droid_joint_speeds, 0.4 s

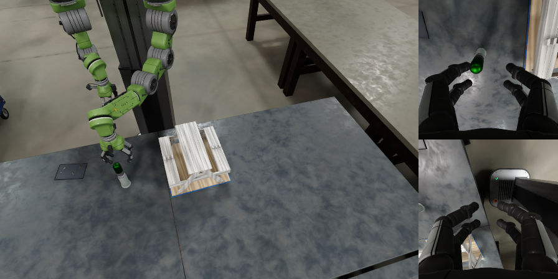R joints -30 -64 65 116 110 160 -42, 236 -107 983, 0 2 -100, -100 -3 0, 32, tips 19 -24 147, 18 24 147, -18 24 147, -18 -24 146. L joints -21 22 47 39 53 -139 -10, 580 11 991, -1 1 -100, -11 99 1, 62, tips 18 39 147, 18 -39 146, -18 -39 146, -18 39 146. Torso joints 782. Base. Camera 1208 404 1909, -62 1 -78, 0 100 0

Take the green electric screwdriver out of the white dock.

[-0.01, -0.06, 0.09, -0.02, -0.03, 0.04, -0.03, 0.74, 0.000, 0.000, 0.000, 0.000, 0.000, 0.000, 0.000, 0.000, 0.000, 0.000, 0.000, 0.000, -0.10, 0.29, -0.26, -0.06, -0.04, 0.06, -0.15, 0.51, 0.000, 0.000, 0.000, 0.000, 0.000, 0.000, 0.000, 0.000, 0.000, 0.000, 0.000, 0.000, -0.013, 0.000, 0.000, 0.000]
